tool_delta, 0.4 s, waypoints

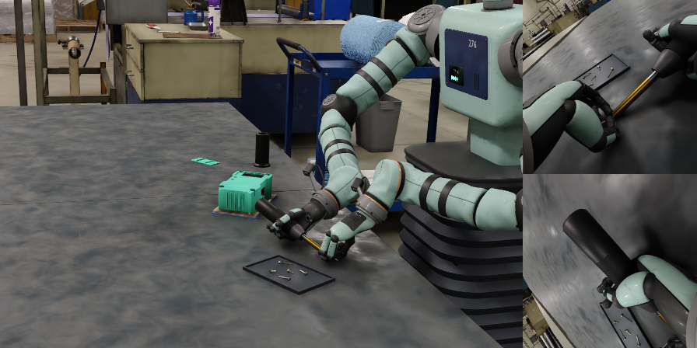R 40 519 1445, -68 -18 -71, -33 94 8, 0, tips 13 45 99, 20 43 105, 4 30 101. L 153 570 1392, -22 96 17, 71 4 70, 0, tips 13 -33 87, 16 -46 90, 5 -37 57. Base. Camera 566, 1 27 96, 100 -3 0

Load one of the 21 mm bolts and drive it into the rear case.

R498501500500502500500t501498501i498495498m501503502 L502499499500500500504t501506502i499496501m500500500 B500500500
